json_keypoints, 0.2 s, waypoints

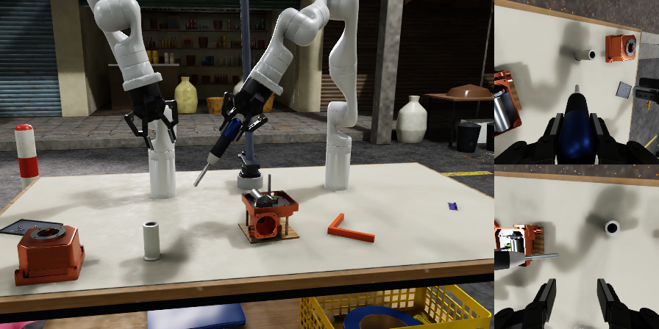R 485 -314 297, 0 27 -96, 15 -95 -27, 49. L 477 -129 312, 0 -54 -84, -3 -84 54, 32. Camera 1592 -266 513, -96 15 -25, 16 99 0
{"right": {"points": [485.8, -346.2, 412.3, 480.3, -281.1, 305.9, 490.6, -346.8, 287.5]}, "left": {"points": [476.9, -63.9, 412.4, 475.9, -151.1, 325.9, 477.3, -107.5, 297.6]}}

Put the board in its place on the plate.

{"right": {"points": [485.6, -337.7, 415.7, 488.2, -267.5, 312.5, 482.3, -332.6, 291.0]}, "left": {"points": [478.2, -65.6, 409.5, 478.8, -142.7, 317.0, 478.7, -126.0, 305.3]}}
